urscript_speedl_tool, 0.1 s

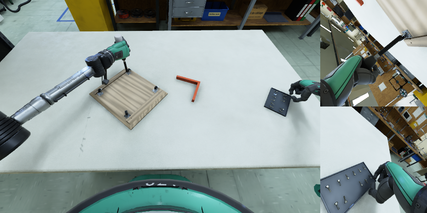R 642 534 403, 1 100 8, 16 -8 98, 2, tips 18 35 107, 18 59 108, 6 43 74, -10 40 66, -22 39 60. L -197 392 617, -27 6 96, -95 -15 -26, 0, tips 35 -63 103, 20 -37 69, 5 -36 69, -9 -32 66, -21 -30 63. Base. Head 0 52. Camera 560, 0 84 54, 100 0 0

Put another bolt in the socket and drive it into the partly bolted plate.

speedl(in_tool([0.000, 0.000, 0.000, 0.00, 0.00, 0.00]), a=5) # right
rq_move(251) # right
set_thumb([0.000, 0.000, 0.000]) # right
set_index([0.000, 0.000, 0.000]) # right
set_middle([0.000, 0.000, 0.000]) # right
set_ring([0.000, 0.000, 0.000]) # right
set_little([0.000, 0.000, 0.000]) # right
speedl(in_tool([0.010, -0.008, -0.012, 0.00, 0.00, 0.00]), a=5) # left
rq_move(255) # left
set_thumb([0.000, 0.000, 0.000]) # left
set_index([0.000, 0.000, 0.000]) # left
set_middle([0.000, 0.000, 0.000]) # left
set_ring([0.000, 0.000, 0.000]) # left
set_little([0.000, 0.000, 0.000]) # left
set_base([0.000, 0.000, 0.00])
set_head([0.00, 0.00])
